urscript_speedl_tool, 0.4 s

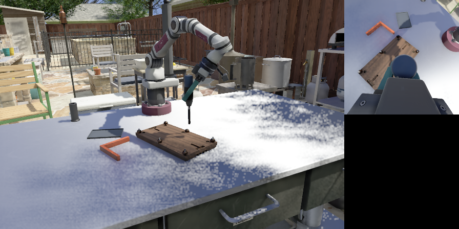R 49 260 1019, -56 82 12, 21 0 98, 34. Camera 444, -1 31 95, 100 3 0

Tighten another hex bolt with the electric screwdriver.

speedl(in_tool([-0.087, -0.107, -0.073, 0.60, 0.00, -0.87]), a=5)
rq_move(255)
